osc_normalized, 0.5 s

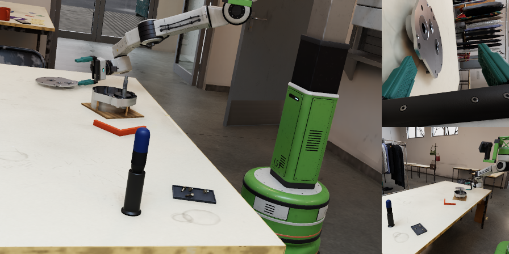R 872 -364 64, 92 34 -17, 16 6 99, 94. Base. Camera 1147 1996 553, -32 -91 -27, -94 29 17

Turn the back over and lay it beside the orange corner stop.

[0.001, 0.000, -0.017, 0.000, 0.000, 0.000, -0.99, 0.000, 0.000, 0.000]
